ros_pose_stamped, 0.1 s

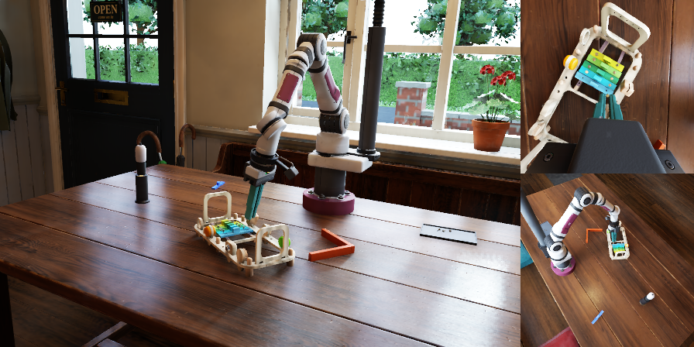R 405 -65 82, -6 -24 -97, -99 10 4, 6. Camera 1375 488 471, -85 -46 -24, -49 87 3
pose: {position: {x: 0.4047, y: -0.0647, z: 0.0822}, orientation: {x: 0.667, y: -0.734, z: 0.069, w: 0.104}}
gripper: {position: 0.0060}

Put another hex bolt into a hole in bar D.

pose: {position: {x: 0.4045, y: -0.0691, z: 0.0608}, orientation: {x: 0.663, y: -0.737, z: 0.078, w: 0.106}}
gripper: {position: 0.0000}
